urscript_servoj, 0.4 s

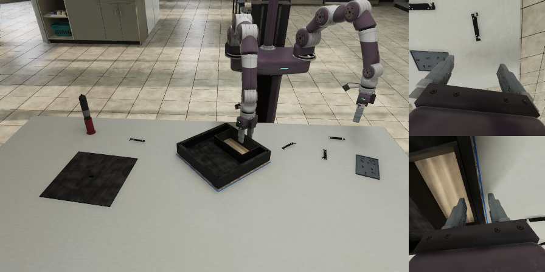R joints -6 55 25 73 0 26 -35, 505 -142 57, 0 0 -100, -65 76 0, 47. L joints 30 38 22 91 0 29 33, 422 398 156, 0 0 -100, -89 46 0, 94. Torso joints 762. Base. Camera 1697 -275 877, -82 -5 -56, -6 100 0
servoj([-0.1037, 0.9654, 0.4338, 1.2800, 0.0030, 0.4604, -0.6039]) # right
rq_move(127) # right
servoj([0.5246, 0.6602, 0.3811, 1.5927, 0.0016, 0.5054, 0.5687]) # left
rq_move(0) # left
set_torso([0.762])
set_base([0.000, 0.000, 0.0000])

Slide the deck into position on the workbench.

servoj([-0.1058, 0.9599, 0.4372, 1.2868, -0.0026, 0.4576, -0.6081]) # right
rq_move(255) # right
servoj([0.5254, 0.6589, 0.3816, 1.5943, 0.0023, 0.5042, 0.5674]) # left
